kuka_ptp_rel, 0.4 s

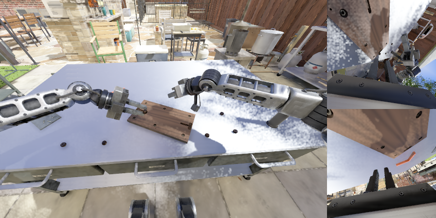R joints 73 42 -82 101 -117 43 34, 554 -65 116, 52 52 -67, -56 81 19, 17. L joints 69 56 -81 108 -57 40 51, 435 70 134, 9 -86 -50, 35 -45 82, 19. Torso joints 335. Base. Head -2 45. Camera 121 -3 451, 71 -3 -71, -4 -100 0

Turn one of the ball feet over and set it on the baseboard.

R: PTP_REL {A1 -1.82, A2 3.76, A3 6.99, A4 8.72, A5 7.41, A6 -1.19, A7 21.93}
R: GRIP(27.4)
L: PTP_REL {A1 -2.22, A2 -4.18, A3 2.51, A4 -9.11, A5 15.85, A6 4.84, A7 10.98}
L: GRIP(15.1)
SET_torso({t1 1.2})
